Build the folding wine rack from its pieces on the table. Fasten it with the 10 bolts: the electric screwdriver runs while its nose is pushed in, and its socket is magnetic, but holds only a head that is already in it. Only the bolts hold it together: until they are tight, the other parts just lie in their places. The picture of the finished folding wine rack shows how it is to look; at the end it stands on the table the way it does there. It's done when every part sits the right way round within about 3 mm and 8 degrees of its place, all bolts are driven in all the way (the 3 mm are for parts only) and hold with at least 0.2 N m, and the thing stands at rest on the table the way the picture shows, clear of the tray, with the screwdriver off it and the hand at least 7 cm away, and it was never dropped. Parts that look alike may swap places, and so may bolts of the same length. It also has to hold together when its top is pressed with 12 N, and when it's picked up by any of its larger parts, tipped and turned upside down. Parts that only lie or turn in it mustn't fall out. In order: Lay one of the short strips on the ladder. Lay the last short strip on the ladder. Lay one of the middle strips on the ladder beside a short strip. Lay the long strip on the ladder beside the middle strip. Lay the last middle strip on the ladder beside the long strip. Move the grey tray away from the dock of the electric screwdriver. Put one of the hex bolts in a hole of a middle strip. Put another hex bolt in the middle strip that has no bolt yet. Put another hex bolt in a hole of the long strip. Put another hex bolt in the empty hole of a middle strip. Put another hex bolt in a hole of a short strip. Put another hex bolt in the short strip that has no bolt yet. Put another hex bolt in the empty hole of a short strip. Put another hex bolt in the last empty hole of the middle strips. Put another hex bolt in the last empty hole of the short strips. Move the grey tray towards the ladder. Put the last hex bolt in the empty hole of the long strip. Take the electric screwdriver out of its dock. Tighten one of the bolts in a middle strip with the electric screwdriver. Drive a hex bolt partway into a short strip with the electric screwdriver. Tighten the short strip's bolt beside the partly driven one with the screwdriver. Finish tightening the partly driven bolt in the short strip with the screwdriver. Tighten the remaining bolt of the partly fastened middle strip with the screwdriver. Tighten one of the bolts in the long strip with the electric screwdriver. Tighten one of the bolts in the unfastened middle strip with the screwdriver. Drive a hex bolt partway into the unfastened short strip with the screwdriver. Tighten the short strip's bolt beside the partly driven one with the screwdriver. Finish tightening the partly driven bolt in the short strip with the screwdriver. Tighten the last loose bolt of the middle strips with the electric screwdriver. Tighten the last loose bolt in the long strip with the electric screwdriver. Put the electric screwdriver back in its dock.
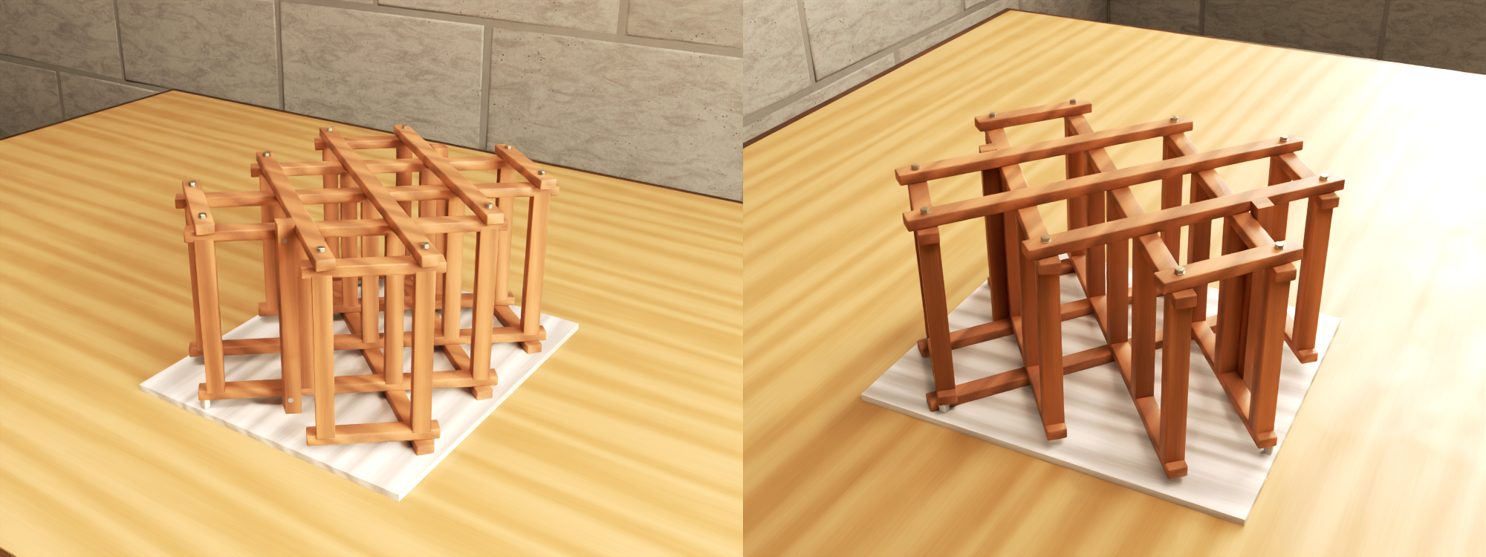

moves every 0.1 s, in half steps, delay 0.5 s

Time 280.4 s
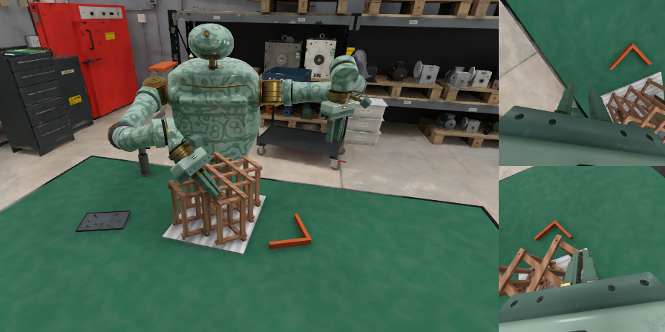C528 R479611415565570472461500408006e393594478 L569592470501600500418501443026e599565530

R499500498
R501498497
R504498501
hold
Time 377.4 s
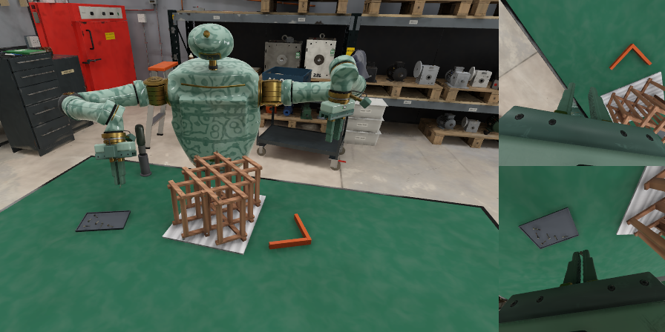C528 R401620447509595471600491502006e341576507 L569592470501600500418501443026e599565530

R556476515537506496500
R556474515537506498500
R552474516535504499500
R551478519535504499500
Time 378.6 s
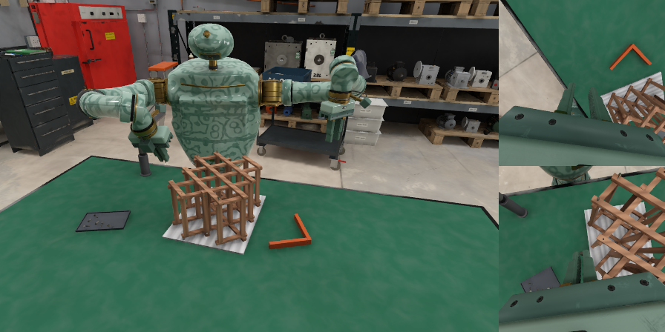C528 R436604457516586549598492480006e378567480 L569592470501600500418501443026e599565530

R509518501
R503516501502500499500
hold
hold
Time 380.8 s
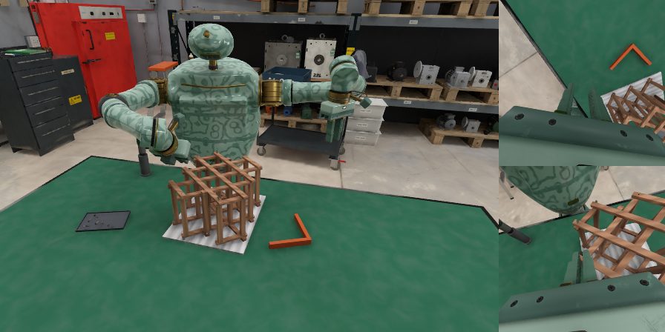C528 R448607459516570569597500477006e392570476 L569592470501600500418501443026e599565530

R498508501
R499508503
R501506502
hold
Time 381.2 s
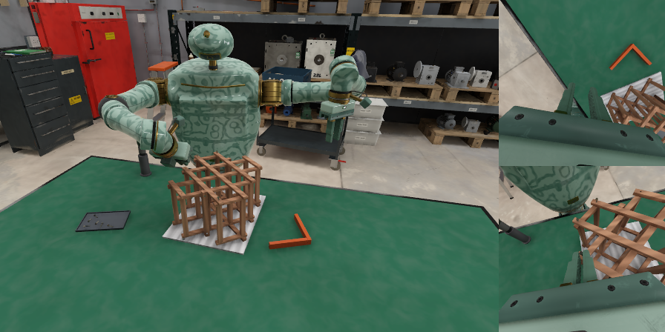C528 R448610459516570569597500477006e392571476 L569592470501600500418501443026e599565530

R498502501
R498502501
hold
R500500500
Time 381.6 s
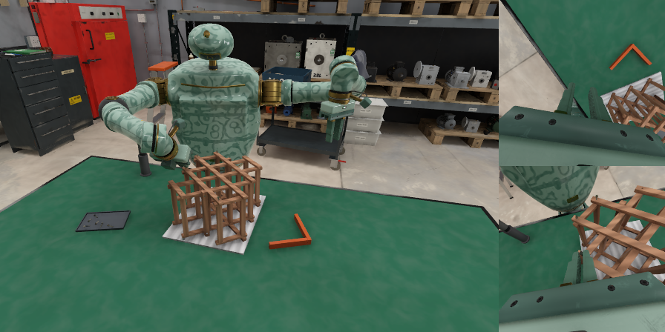C528 R448611459516570569597500477006e391572476 L569592470501600500418501443026e599565530

R502500499
R501500502
R499498504
R497498503
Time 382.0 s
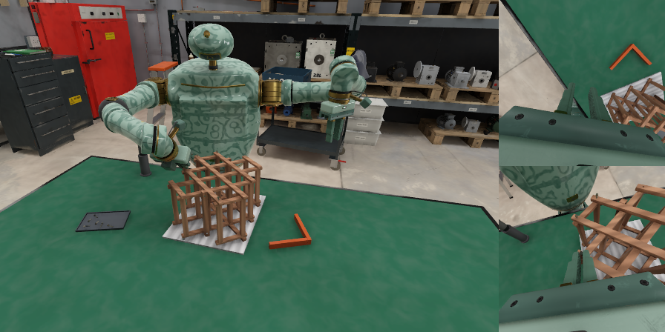C528 R448612459516570569597500477006e391573476 L569592470501600500418501443026e599565530

R496500501
hold
R499502498
hold
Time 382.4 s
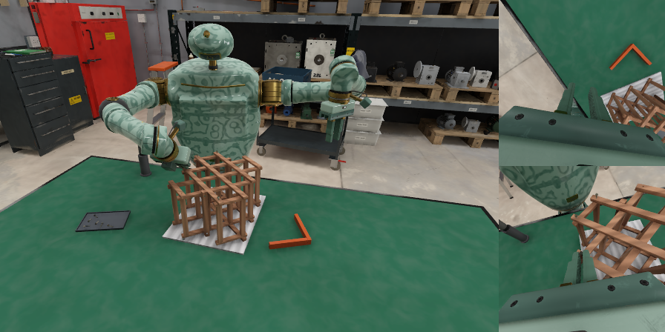C528 R448612459516570569597500477006e391573476 L569592470501600500418501443026e599565530

R500502500
R501502502
hold
hold
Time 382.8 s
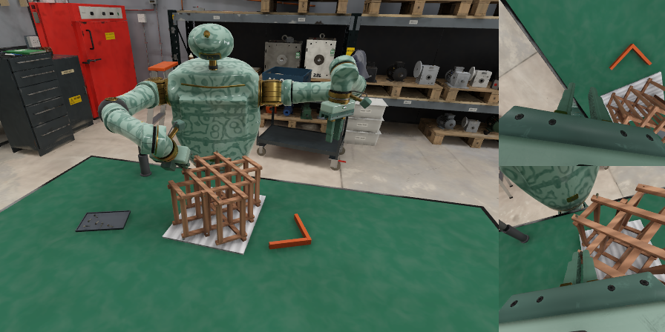C528 R448612459516570569597500477006e391573476 L569592470501600500418501443026e599565530

hold
hold
hold
hold
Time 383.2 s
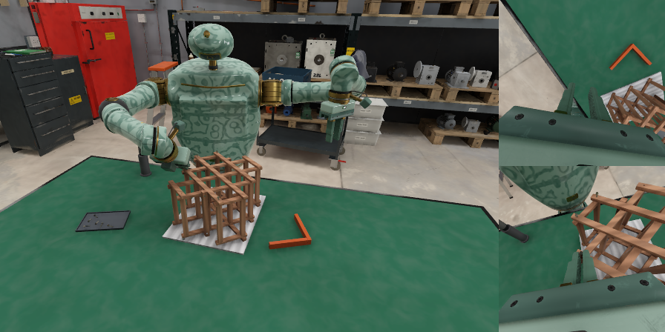C528 R448613459516570569597500477006e391573476 L569592470501600500418501443026e599565530

R501498502500500500514
R501498502500500500507
hold
hold
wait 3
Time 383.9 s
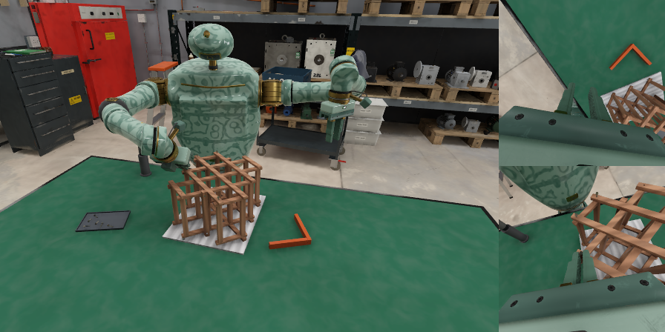C528 R448613459516570569597500477010e391573476 L569592470501600500418501443026e599565530

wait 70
R499494498
R498486494
R490476491496500501500
R474468486489500499500
R459472484481498500500
R446490489472498499500
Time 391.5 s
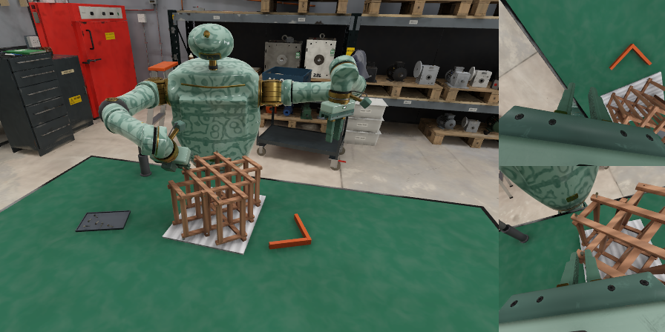C528 R448613459516570569597500477013e392573476 L569592470501600500418501443026e599565530

R441508495466498499500
R438514498464496500500
R440516497463496502500
R441518501463496502500
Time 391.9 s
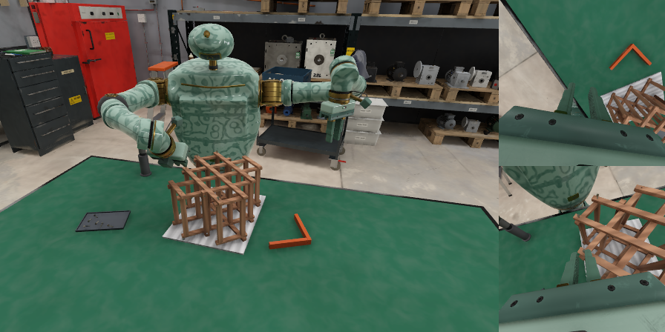C528 R445607456516574566597499477013e388567477 L569592470500600500418500443026e599565530

R444518502465496501500
R443518500465496501500
R444518498463496504500
R444520498463496504500
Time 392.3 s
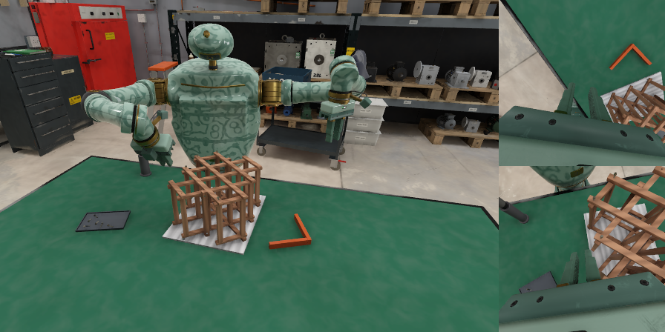C528 R434609455515586548598494480013e375568481 L569592470500600500418501443026e599565530

R446522497465496503500
R442524498463494504500
R444524498464494506500
R446526497464496506500
